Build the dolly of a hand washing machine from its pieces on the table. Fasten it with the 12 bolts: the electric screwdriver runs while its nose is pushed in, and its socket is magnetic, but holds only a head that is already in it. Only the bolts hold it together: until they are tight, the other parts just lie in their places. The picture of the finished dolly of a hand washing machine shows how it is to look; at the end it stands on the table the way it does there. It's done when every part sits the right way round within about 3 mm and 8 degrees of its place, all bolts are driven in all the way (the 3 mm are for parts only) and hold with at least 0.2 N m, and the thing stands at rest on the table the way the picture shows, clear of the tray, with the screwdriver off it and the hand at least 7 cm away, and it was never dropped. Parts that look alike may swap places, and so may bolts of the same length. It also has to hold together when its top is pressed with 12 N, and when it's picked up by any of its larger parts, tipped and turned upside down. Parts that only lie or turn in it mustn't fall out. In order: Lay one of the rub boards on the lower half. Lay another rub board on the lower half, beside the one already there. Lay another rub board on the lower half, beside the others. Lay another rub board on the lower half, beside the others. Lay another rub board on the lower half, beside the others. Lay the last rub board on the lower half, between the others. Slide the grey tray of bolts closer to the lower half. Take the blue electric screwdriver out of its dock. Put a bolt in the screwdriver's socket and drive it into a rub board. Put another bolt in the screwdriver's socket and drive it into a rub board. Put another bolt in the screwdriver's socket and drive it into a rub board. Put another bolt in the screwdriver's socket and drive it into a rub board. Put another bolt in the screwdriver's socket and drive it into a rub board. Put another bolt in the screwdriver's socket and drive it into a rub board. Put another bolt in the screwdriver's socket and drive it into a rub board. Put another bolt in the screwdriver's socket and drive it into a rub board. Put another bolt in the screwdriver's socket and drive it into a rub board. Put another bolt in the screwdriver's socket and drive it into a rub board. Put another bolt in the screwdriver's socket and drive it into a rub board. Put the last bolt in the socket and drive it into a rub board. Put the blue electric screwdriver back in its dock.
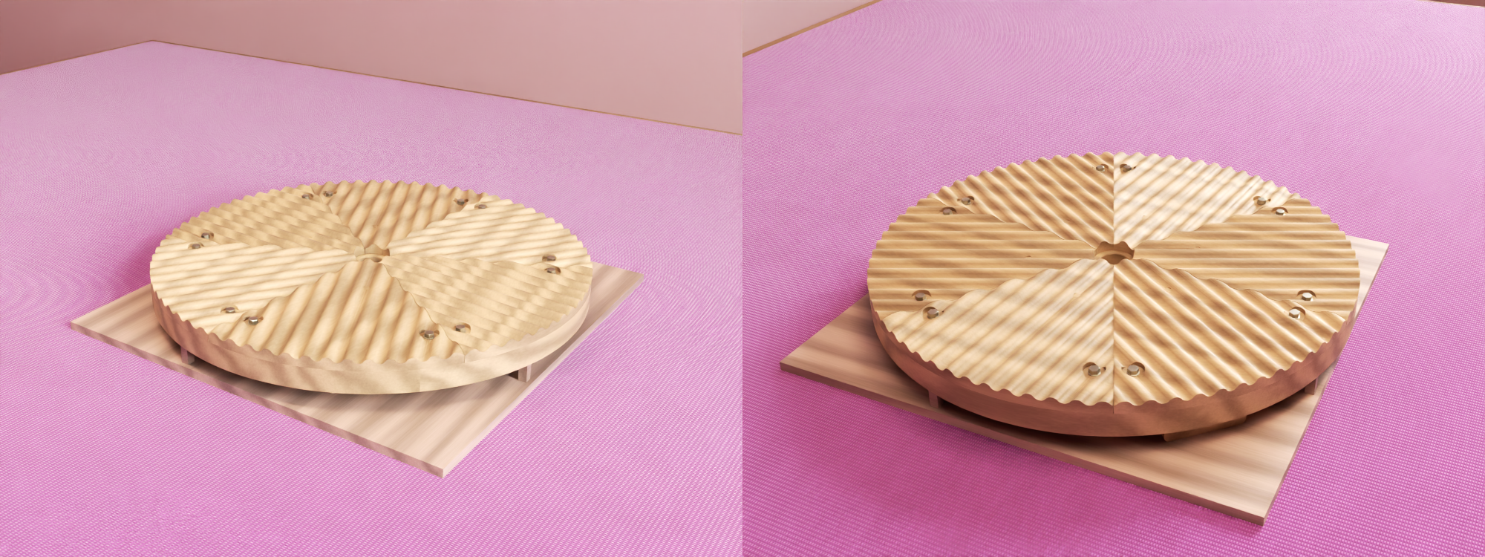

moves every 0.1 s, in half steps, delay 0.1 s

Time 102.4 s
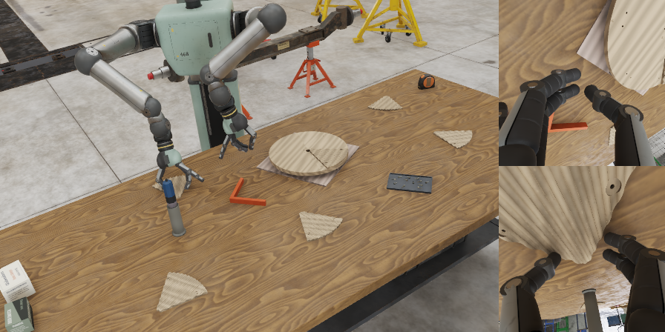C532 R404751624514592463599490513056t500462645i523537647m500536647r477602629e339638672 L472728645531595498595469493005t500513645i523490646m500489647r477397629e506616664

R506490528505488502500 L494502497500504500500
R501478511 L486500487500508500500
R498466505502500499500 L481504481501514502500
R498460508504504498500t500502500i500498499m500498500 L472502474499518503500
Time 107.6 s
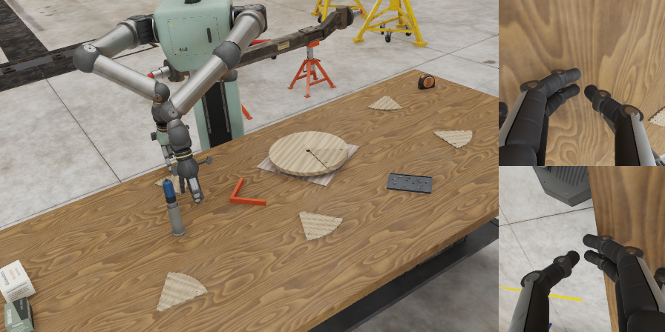C532 R389747680488595528537530412006t500488645i523511647m500511647r477602629e339636672 L425747595513595471537468413005t500513645i523490646m500489647r477397629e463644662

R504510498 L501508506
R504502495 L500502509
R505496493 L499494510498500501500e503508501
R505498493 L499498514
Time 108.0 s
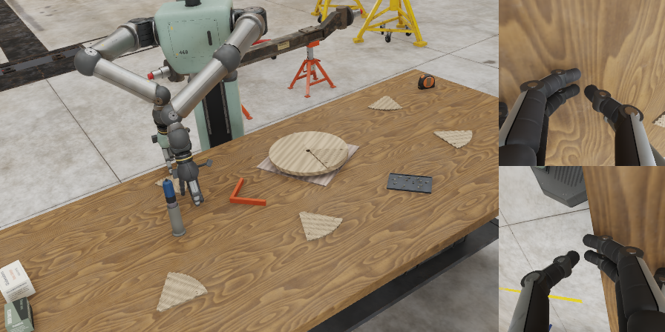C532 R389749679489595528537530412006t500488645i523511647m500511647r477602629e339639672 L424749595513595470537468413005t500513645i523490646m500489647r477397629e463646662

R507498492r500499501 L500498513
R505498493r500502498 L498500513
R503496494r500504496 L499500510
Rr500507493
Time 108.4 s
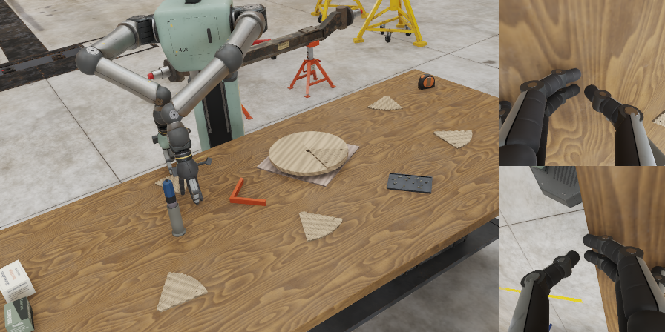C532 R390749678489595528536530412006t500488645i523511647m500511647r477598633e340638672 L424748597512595470537468413005t500513645i523490646m500489647r477401632e465646662

Rr500507493 Lr500495496
Rr500508492 Lr500494495
Rr500509492 Lr500493494
Rr500509491 Lr500494495
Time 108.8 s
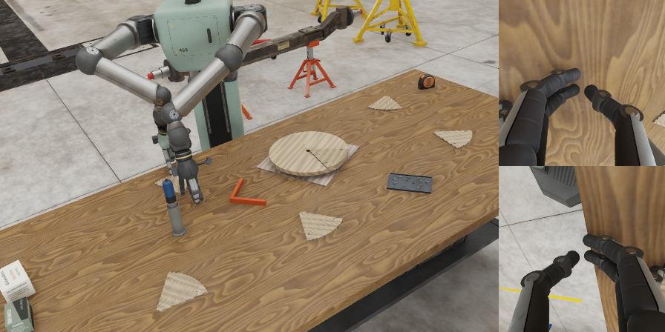C532 R390749677489595528537530412006t500488645i523511647m500511647r477597634e340638671 L424748597512595470537468413005t500513645i523490646m500489647r477401633e465646662

Rr500510490
R504496498r500510490 L498498508
R504488498r500510489 L499492507r500493494
R502478499497500499500r500511489 L498482505r500492493
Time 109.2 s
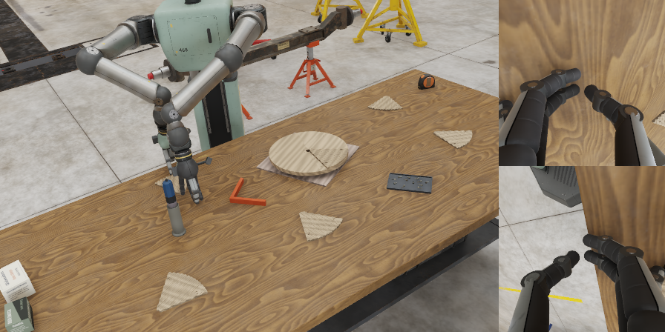C532 R390749677488595528536531412006t500488645i523511647m500511647r477597634e340638671 L424748597512595470537468413005t500513645i523490646m500489647r477402633e465646662

R502464499r500511488 L498466505
R503448501r500512487 L499448507
R502428499496498497500r500512487 L503426510r500491492
R496422497494494497500r500512486 L509418513502496499500r500490491
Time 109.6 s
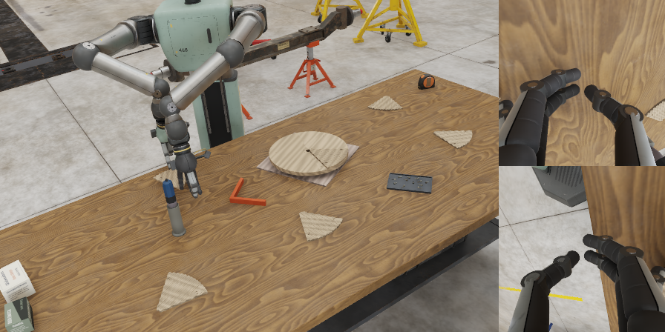C532 R390741678489595528537530412006t500488645i523511647m500511647r477599633e339634672 L424740597513594469537467413005t500513645i523490646m500489647r477402633e467641661

R486440492492482498500r500512486e486450512 L529434520503482501500
R479468482492472498500r500512485 L547462527503472501500
R478488476494466497500r500512485 L555484529503468501500r500488488
R476500472494466497500r500512484 L552498533503468501500r500486487
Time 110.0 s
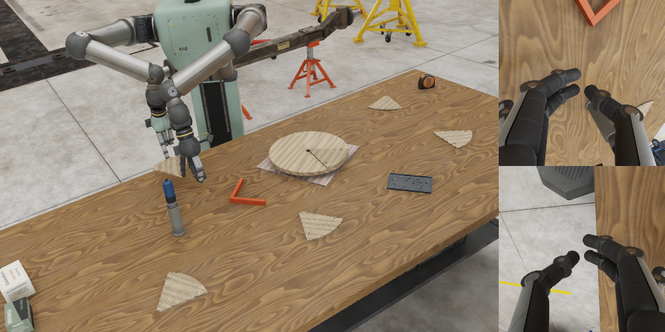C532 R386731675488597521550525417006t500488645i523511647m500511647r477600632e334624675 L431728601517594471550467420005t500513645i523490646m500489647r477403634e474632660

R477502470494466497500r500513484 L552498537501468502500r500485486e530484497
R480502468493466495500r500513483 L550498541501468502500r500483484e522468502
R483502464493464495500r500514482e494490506 L546496543503468501500r500483483e515466503
R484500463494464494500r500514482 L543496545503468501500e515472503
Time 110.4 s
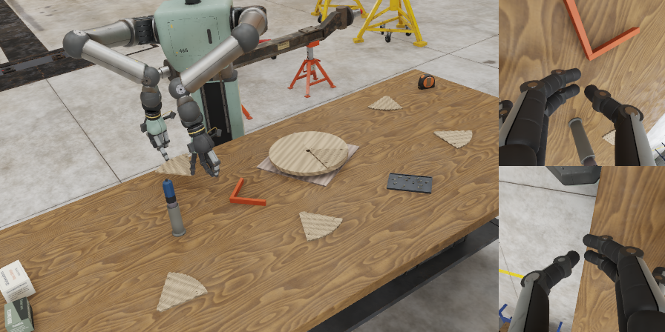C532 R381732669486598515569520431006t500488645i523511647m500511647r477600631e332623677 L444728607524594476568466435005t500513645i523490646m500489647r477402633e481628659

R489498458495466496500r500514482 L541498546504468503500r500483482
R489498456497466499500r500514482 L538502548504468503500e522486502
R494496451497464499500r500513482 L533498548504468503500r500483481e515482503
R498496451496464497500r500514482 L530496550502468504500r500484483
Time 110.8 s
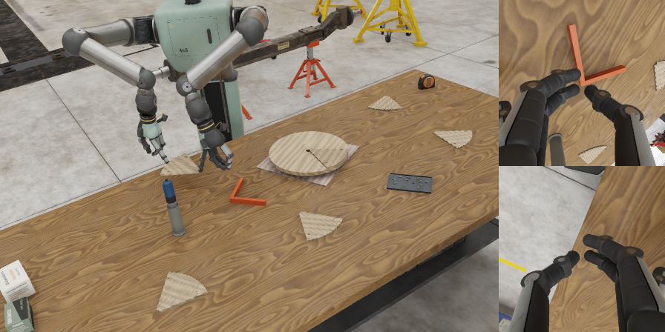C532 R376732660484598510584519450006t500488645i523511647m500511647r477600631e331621678 L453728616529594483582466454005t500513645i523490646m500489647r477400632e486624660

R502496449498464496500r500514482 L525498550501468502500r500482479e517488502
R504494450499464498500r500514482 L521498550502468504500e510482501
R506496449497464499500r500514482 L516498550502468504500r500482480
R512498448497464499500r500514482 L514498551502468504500e513490502
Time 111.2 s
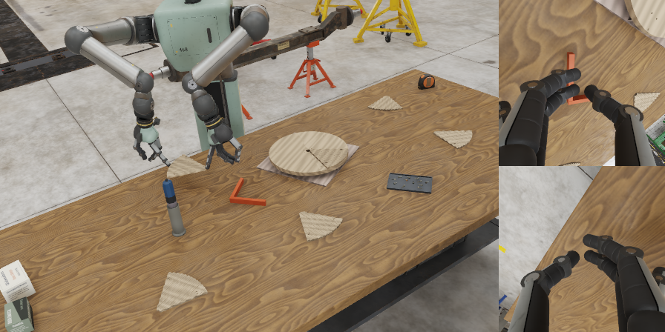C532 R375732650483598506594518473006t500488645i523511647m500511647r477600631e334619676 L460728626533594491591466476005t500513645i523490646m500489647r477399631e490620660

R515498448499464498500r500514482 L512500551502470504500e509486504
R518496445498464496500r500514482 L511498549502468504500r500481479
R520496446498464496500r500514482 L506498549502468504500r500481478e517498502
R525496445499464498500r500514482 L503496546502468504500r500481478e512492505
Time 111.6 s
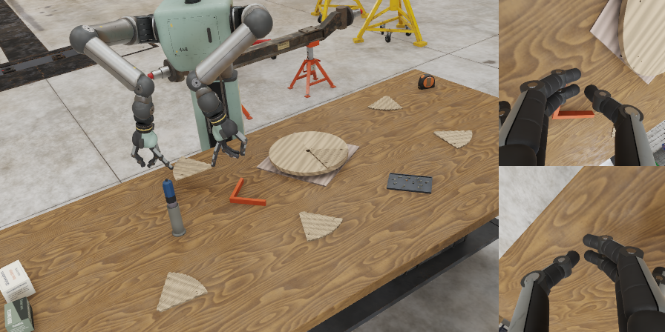C532 R376732638482598501598518496006t500488645i523511647m500511647r477600631e340619674 L465728636534594499594466499005t500513645i523490646m500489647r477399631e494618661

R528496446499464498500r500514482e531516485 L500496546500468504500r500481478e509488504
R531496449498464496500r500514482 L497496545500470504500
R534498450501464497500r500514482 L493496545500470504500
R537498450501464497500r500514482 L491498542500468504500e514504501
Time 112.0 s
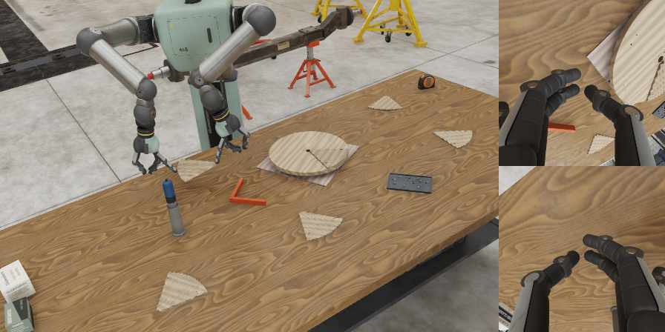C532 R380732626483598497596518521006t500488645i523511647m500511647r477600632e346621671 L467728646534594508591466522005t500513645i523490646m500489647r477398630e497616661

R541498450499464498500r500514482e542516489 L488496536500468504500r500482478e505492504
R544498451499464498500r500514482e541526487 L483496536500468504500e502488504
R548498454501464497500r500514482 L481496536499470503500r500483480
R550496454501462497500r500515481e548524488 L480496534497470504500r500483479
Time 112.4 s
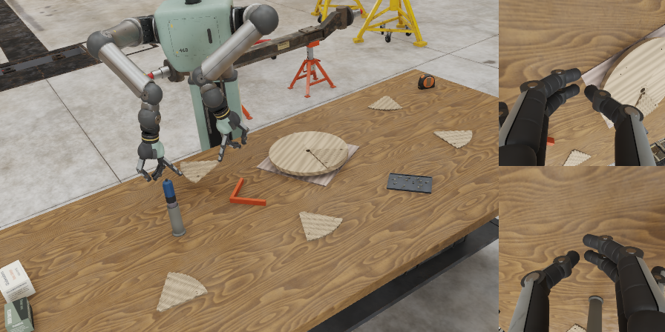C532 R386732613484598493588518543006t500488645i523511647m500511647r477599633e355624669 L466728655530594516583466544005t500513645i523490646m500489647r477397629e499616662

R554498457501462497500r500515481 L478498530497468504500r500483479
R555498459499464498500r500515481 L476496527497468504500
R557498462499464498500r500515481e559528495 L475496525497468504500
R559498466501464497500r500515481 L473496522498468505500
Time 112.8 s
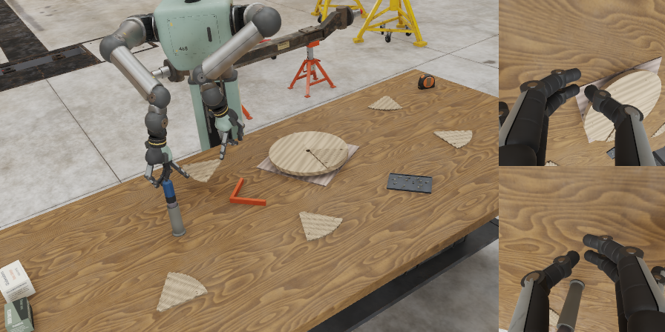C532 R396732602486598488575518564006t500488645i523511647m500511647r477599633e366628667 L462728662526594522570466563005t500513645i523490646m500489647r477397629e501617661

R554500473501468497500r500515481 L475496516497474504500
R548498479501472497500r500515481 L476494511497478504500
R539500488501478497500r500515481e547528502 L479496507497482504500
R532500496501484497500r500515481 L484496504497488504500
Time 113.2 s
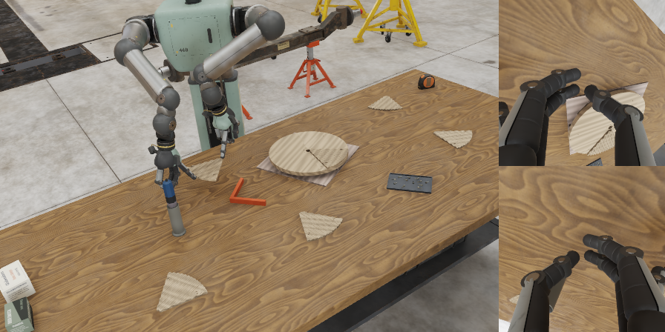C532 R405732595489598486560518578006t500488645i523511647m500511647r477599633e378632667 L458728666520594527556466576005t500513645i523490646m500489647r477397629e504621662

R518500504502490499500r500515481 L488498500496494502500
Rr500515481
R508500511r500515481
Rr500515481
Rr500515481 B500500501
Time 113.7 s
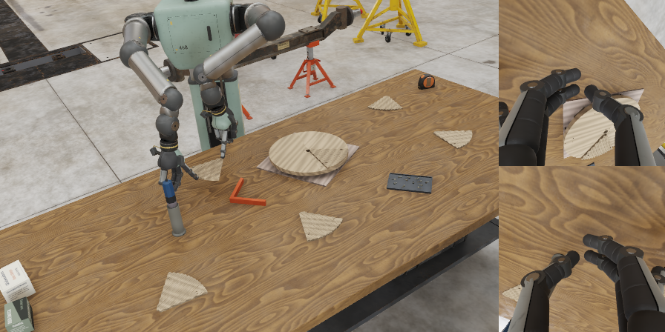C532 R407732593490598485557518580006t500488645i523511647m500511647r477599633e382635667 L457728667519594529552466578005t500513645i523490646m500489647r477397629e504621661

Rr500515481 Lr500483479 B501504508
Rr500515481 B503511522
Rr500515481 B504518538
Rr500515481 B505524551
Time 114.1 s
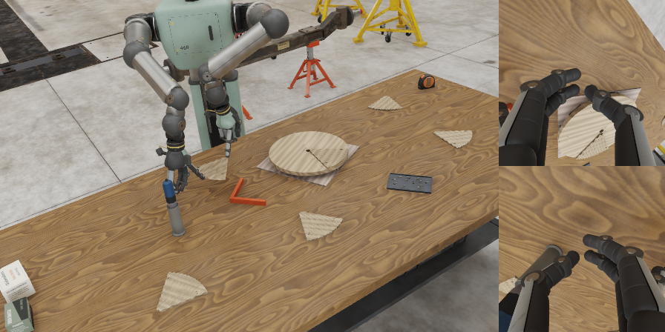C532 R417732591491598484553518583006t500488645i523511647m500511647r477599633e387635665 L463728667519594529548465580005t500513645i523490646m500489647r477397629e509621663

Rr500515481 B506529562
Rr500515481 B506532567
Rr500515481 B506533569
Rr500515481 B506531567
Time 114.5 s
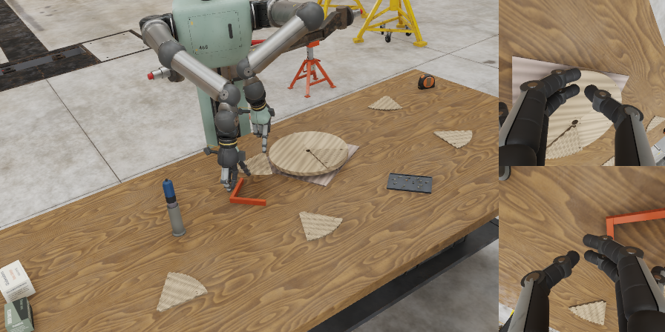C532 R464732589494598483536518591006t500488645i523511647m500511647r477599633e418635656 L496728672512594532532465588005t500513645i523490646m500489647r477397629e538621675

Rr500515481 B506528561
Rr500515481 B505524553
Rr500515481 B504518539
Rr500515481 B503511523
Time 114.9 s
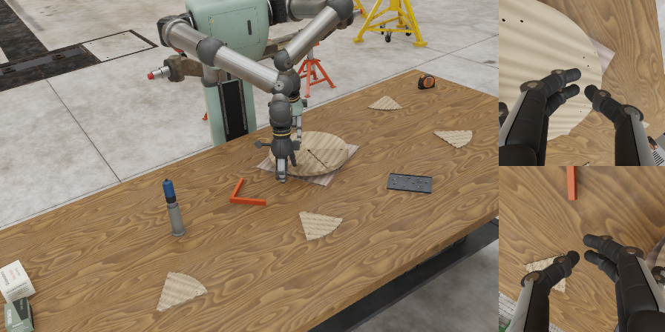C532 R507732595496598482520518596006t500488645i523511647m500511647r477599633e451635652 L523728683506594534517466592005t500513645i523490646m500489647r477397629e566621694

Rr500515481
Rr500515481
Rr500515481
Rr500515481
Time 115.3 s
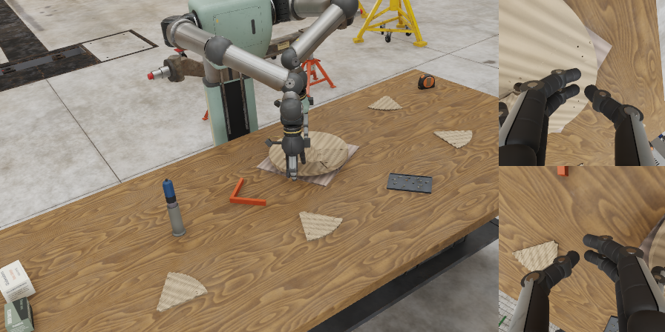C532 R512732596497598482517518597006t500488645i523511647m500511647r477599633e458635652 L526728684505594534514465593005t500513645i523490646m500489647r477397629e571621698

Rr500515481
Rr500515481 Lr500484480
Rr500515481
Rr500515481
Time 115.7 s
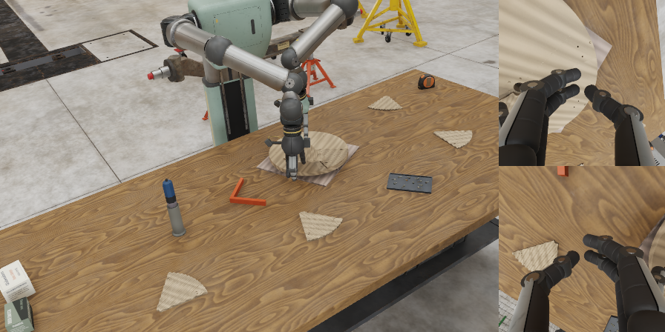C532 R512732596497598482517518597006t500488645i523511647m500511647r477599633e458635652 L527728684505594534514466593005t500513645i523490646m500489647r477397629e571621699

Rr500515481 Lr500483479
Rr500515481 Lr500485480
Rr500515481
Rr500515481 Lr500484480
Rr500515481 Lr500484479
R500500513r500515481 Lr500484480
Rr500515481 Lr500485480
Rr500515481 Lr500485481
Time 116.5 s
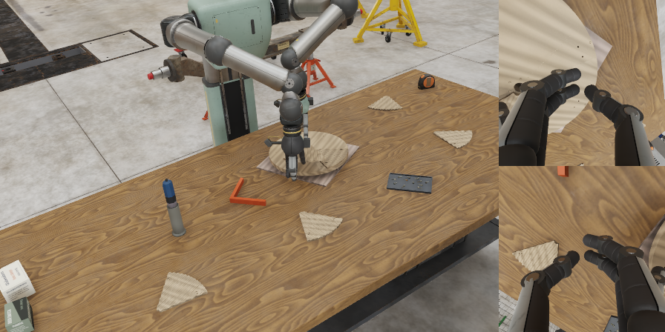C532 R512732596497598482517518597006t500488645i523511647m500511647r477599633e458635652 L527728684505594534514466593005t500513645i523490646m500489647r477397629e571621698

Rr500515481 Lr500486481
Rr500515481 Lr500486482
Rr500515481 Lr500486482
Rr500515481 L496496493r500487483
Rr500515481 Lr500487483
Rr500515481 L496496493r500487483
Rr500515481 Lr500487483
Rr500515481 Lr500487483
Rr500515481 Lr500487483
Rr500515481 Lr500485481
Rr500515481 Lr500485481
Rr500515482 Lr500485480
Rr500514482 Lr500485481
Rr500514482 Lr500485481
Rr500514482 Lr500485481
Rr500515482 Lr500485481
Rr500515482 Lr500485481
Rr500514482 Lr500485481
Rr500514482 Lr500485481
Rr500514482 Lr500485481
Rr500515482 Lr500485481
Rr500515482 Lr500485481
Rr500514482 Lr500485481
Rr500514482 Lr500485481
Rr500514482 Lr500485481
Rr500515482 Lr500485481
Rr500515482 Lr500485481
Rr500514482 Lr500485481
Rr500514482 Lr500485481
Rr500514482 Lr500485481
Rr500515482 Lr500485481
Rr500515482 Lr500485481
Rr500514482 Lr500485481
Rr500514482 Lr500485481
Rr500514482 Lr500485481
Rr500515482 Lr500485481
Rr500515482 Lr500485481
Rr500514482 Lr500485481
Rr500514482 Lr500485481
Rr500514482 Lr500485481
Rr500515482 Lr500485481
Rr500515482 Lr500485481
Rr500514482 Lr500485481
Rr500514482 Lr500485481
Rr500514482 Lr500485481
Rr500515482 Lr500485481
Rr500515482 Lr500485481
Rr500514482 Lr500485481
Rr500514482 Lr500485481
Rr500514482 Lr500485481
Rr500515482 Lr500485481
Rr500515482 Lr500485481
Rr500514482 Lr500485481
Rr500514482 Lr500485481
Rr500514482 Lr500485481
Rr500515482 Lr500485481
Rr500515482 Lr500485481
Rr500514482 Lr500485481
Rr500514482 Lr500485481
Rr500514482 Lr500485481
Rr500515482 Lr500485481
Rr500515482 Lr500485481
Rr500514482 Lr500485481
Rr500514482 Lr500485481
Rr500514482 Lr500485481
Rr500515482 Lr500485481
Rr500515482 Lr500485481
Rr500514482 Lr500485481
Rr500514482 Lr500485481
Rr500514482 Lr500485481
Rr500515482 Lr500485481
Rr500515482 Lr500485481
Rr500514482 Lr500485481
Rr500514482 Lr500485481
Rr500514482 Lr500485481
Rr500515482 Lr500485481
Rr500515482 Lr500485481
Rr500514482 Lr500485481
Rr500514482 Lr500485481
Rr500514482 Lr500485481
Rr500515482 Lr500485481
Rr500515482 Lr500485481
Rr500514482 Lr500485481
Rr500514482 Lr500485481
Rr500514482 Lr500485481
Rr500515482 Lr500485481
Rr500515482 Lr500485481
Rr500514482 Lr500485481
R500504513r500514482 L497498495r500485481
R500518513504498498500r500514482 L499508494497502499500r500485481
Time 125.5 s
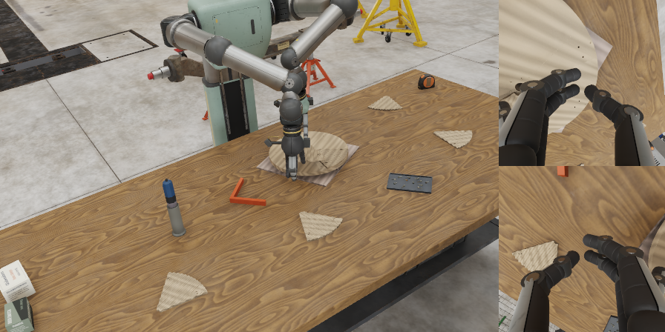C532 R512732596497598482517518597006t500488645i523511647m500511647r477600632e458635652 L526728684505594534514466593005t500513645i523490646m500489647r477399631e571621698

R503532514505498497500r500515482 L501518493499502498500r500485481
R504544516507498496500r500515482 L502528495501502497500r500485481
R504544516504498498500r500514482 L502532495501502497500r500485481
R503524519489498501500r500515482 L499526494r500485480
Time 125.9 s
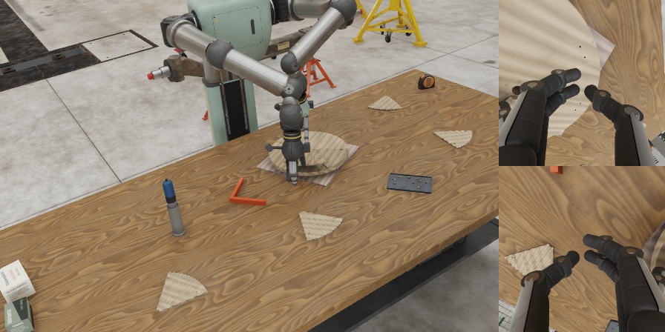C532 R513738596499599484518516597006t500488645i523511647m500511647r477600632e459640653 L527732684507593536514464592005t500513645i523490646m500489647r477399631e570624697

R502504520480498502500r500515482 L497518495497502499500r500485481
R501494518487498500500r500515481 Lr500485480
Rr500515482 Lr500485481
Rr500514482 Lr500485481
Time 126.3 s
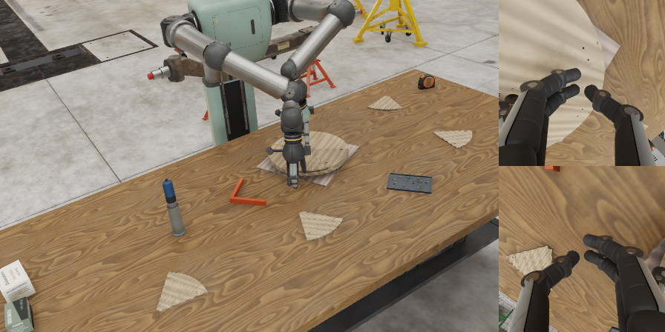C532 R513741597497597474518526595006t500488645i523511647m500511647r477600632e457639651 L527737684508592537514462591005t500513645i523490646m500489647r477399631e568627695

Rr500514482 Lr500485481
Rr500514482 Lr500485481
Rr500515482 Lr500485481
Rr500515482 Lr500485481
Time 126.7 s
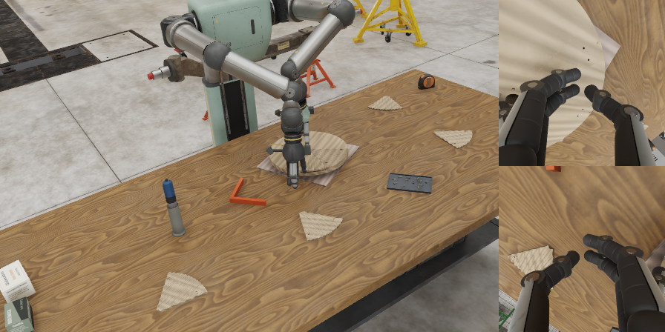C532 R513741597497597474518526595006t500488645i523511647m500511647r477600632e457639651 L527737684508593537514462591005t500513645i523490646m500489647r477399631e568627695

Rr500515482 Lr500485481
Rr500515482 Lr500485481
Rr500515482 Lr500485481
Rr500515482 Lr500485481
Rr500515482 Lr500485481
Rr500515482 Lr500485481
R502500512r500515482 L499498494r500485481
R506504515r500515482 L500500496r500485481
R507506517r500514482 L502502499r500485481
R507506517r500515482 L501502497r500485481
R503504514r500514482 L498500496r500485481
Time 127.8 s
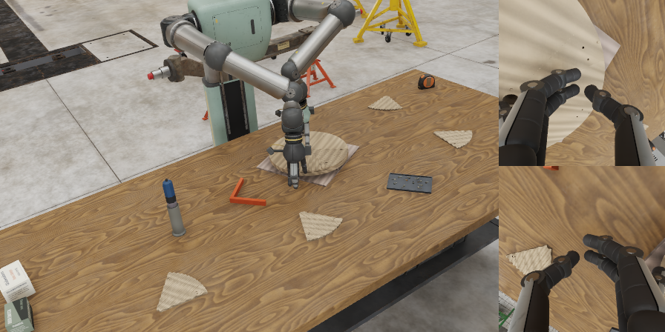C532 R513742598497597474518526595006t500488645i523511647m500511647r477600632e458640652 L528738685508593537514462591005t500513645i523490646m500489647r477399630e569628696

R500504513r500515482 L497500495r500485481
Rt500502500i500498500m500498500r500509490 Lt500499500i500502500m500502500r500493492
R501504511t500505500i500495500m500495500r500504496 L497500495t500496500i500505500m500505500r500498498
Rm500495500r500502498 L500500504r500505505
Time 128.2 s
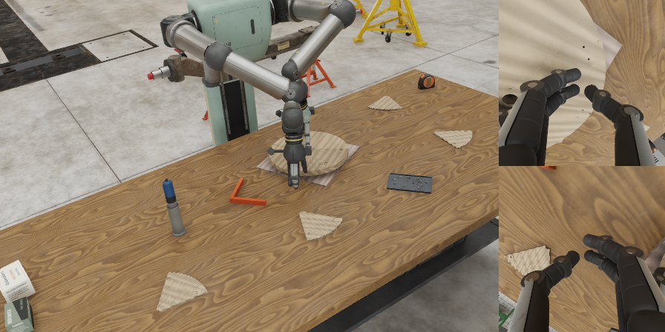C532 R514742598498597474518526595005t500488645i523511647m500511647r477601631e458640652 L528738684508593536514464592005t500513645i523490646m500490647r477392624e569628696

R499502507t500505500i500495500m500495500 L501498511t500496500i500505500m500505500
R499500503t500504499i500497499m500496499r500502498 L501496511t500496500
R497502499t500514493i500489495m500488494r500500499 L499498507t500497499i500503499m500504498r500501501
R497502495t500518490i500487493m500484492r500498502 L500496504t500493497i500505498m500507497r500499499
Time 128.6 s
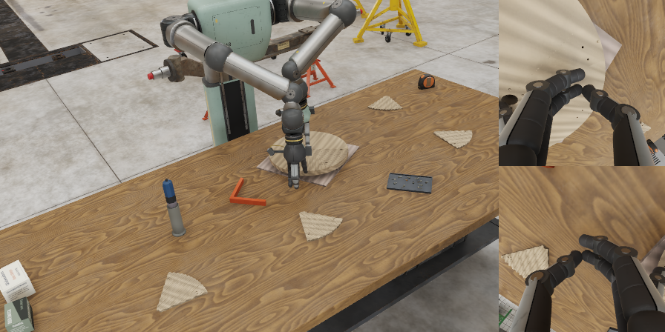C532 R514742598498597476517524595000t500492645i523505647m500507647r477600632e458641652 L528738686508593535515464592000t500509645i523495647m500494647r477399630e570628696

R496500489t500511494i500494497m500490495r500497502 L499490503t500496498i500501499m500504498
R495500487t500499499i500507502m500499498r500502498 L498482501t500502499i500495500m500498499r500498498
Rt500491502i500515505m500504499r500505495 L497476499t500506501i500491501m500494500r500497497
R496498500t500491503m500504500e505518504 L497476499
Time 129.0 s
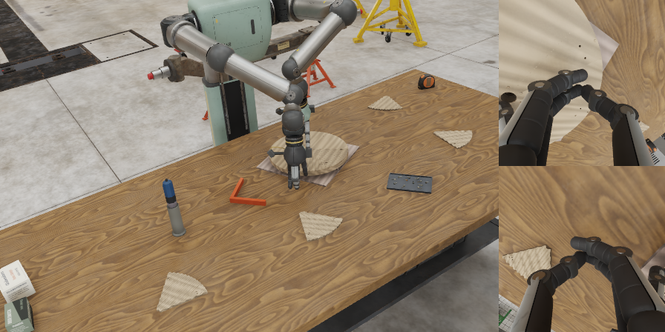C532 R514743596498597476517524596000t500497642i523497642m500507647r477597634e459642653 L528736686508593535515464592000t500507644i523497645m500495646r477400631e570626697

Rt500493502i500509502 L498484501
Ri500504501
hold
hold
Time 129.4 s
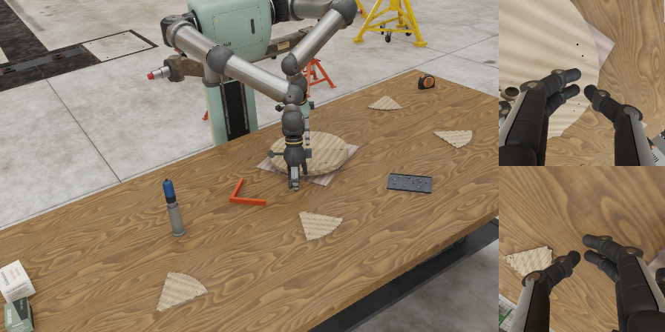C532 R513743596498597475517525595005t500488645i523511646m500511647r477602629e459644653 L528733686508593535515464592005t500512645i523489646m500490646r477400631e571624697

hold
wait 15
R496488502 L502490499500502500500
R496474500 L505480497501504502500
R494462501502504499500 L522478486497514504500
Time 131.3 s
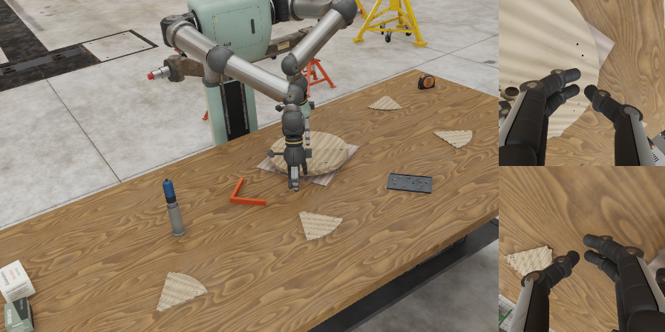C532 R514742596498597475517525595006t500488645i523511646m500511647r477602629e459643653 L528733685508593536515464592005t500512645i523489646m500489647r477400631e570624697

R489458508502508499500 L546486472495528507500e509474513
R474464519504522498500 L570492462493538508500
R459482534507542496500 L582496455491546509500
R447490545509556495500 L587498450491550509500
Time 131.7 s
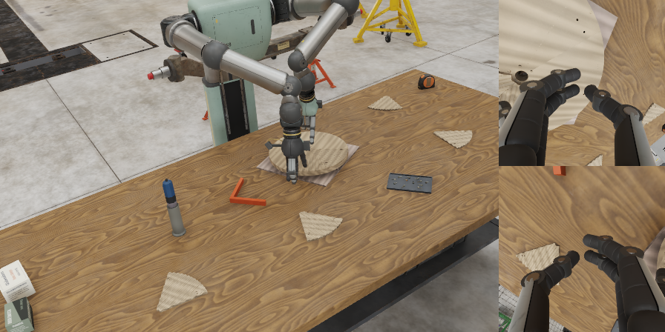C532 R511735597497597477525523594006t500488645i523511646m500511647r477602629e454637650 L538730680510595531534467588005t500512645i523489646m500489647r477400631e573619700

R441492550510562497500e454488479 L589498449491552509500
R440490553510564497500e465474485 L587496446492554507500
R447490557509564500500e474468489 L585494442492556507500e513498507
R460490561507564501500e489466497 L576496435491558505500e514514504
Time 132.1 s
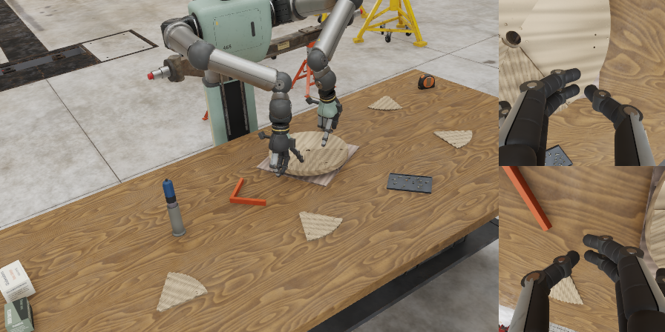C532 R499733607491599486564516575006t500488645i523511646m500511647r477602629e443634645 L558730668513597521567476570005t500512645i523489646m500489647r477400631e577616705

R471498568508566502500e498480501 L571504434492560502500e506528499
R483492573507566505500e506484503 L563500423493564499500e497528490
R494490576506566506500e518486508 L551498415493566499500e490532482
R508492582505566509500e534482516 L536498412495566498500
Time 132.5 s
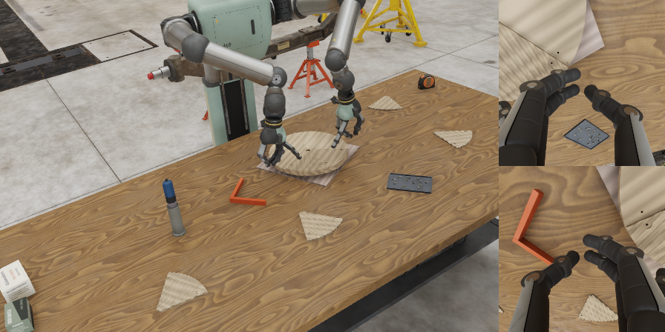C532 R493731622485599497592515537006t500488645i523511646m500511647r477602629e441627644 L574729652517598509592481535005t500512645i523489646m500489647r477400631e580619706

R520492587503566510500e545490519 L526498406494566494500e467530465
R529492591502566512500e554490523 L515496398493566492500e458536461
R536494592502564512500e559492529 L508500402495562491500e450540459
R539494588500560513500e557498530 L504500407497560490500
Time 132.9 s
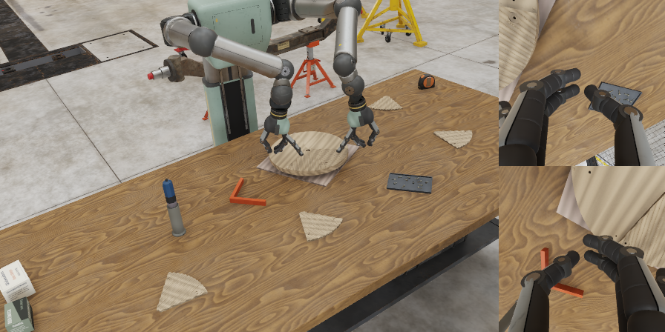C532 R497730640479597508597522489006t500488645i523511646m500511647r477602629e449623648 L581729630521598496597479488005t500512645i523489646m500489647r477400631e574625699

R536492583499554514500e553504530 L502498412497554490500e442544461
R528496567500544512500 L500496429495544491500
R519496547499530507500e527510517 L499500457498530492500e463538479
R509496525500516504500 L498496476497516495500
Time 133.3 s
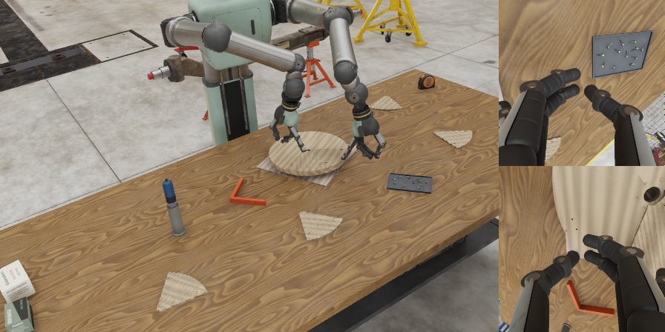C532 R505729658474595517582531452006t500488645i523511646m500511647r477602629e459624654 L583730611523596486583473452005t500512645i523489646m500489647r477400631e563633692

R501498511 L494502494499506498500
R499498503500502500500
R498498501
hold
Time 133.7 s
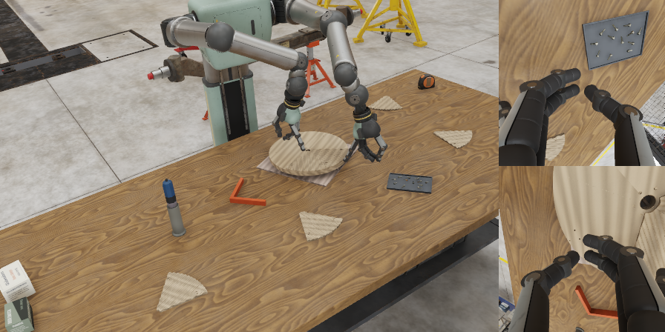C532 R507728661473594519578533446006t500488645i523511646m500511647r477602629e461624655 L583729608524596484579471446005t500512645i523489646m500489647r477400631e560635690

B500501500
L497496504 B500506500
B500514499
B500522498
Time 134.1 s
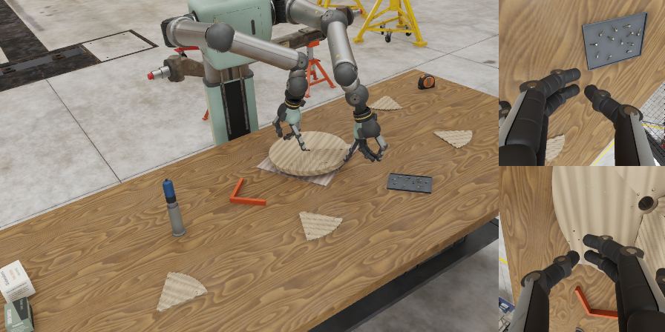C532 R508729661473594519578533446006t500488645i523511646m500511647r477602629e462624655 L584729608524596484579471446005t500512645i523489646m500489647r477400631e561635691

B500529497
B499537497
B499544497
B499550496
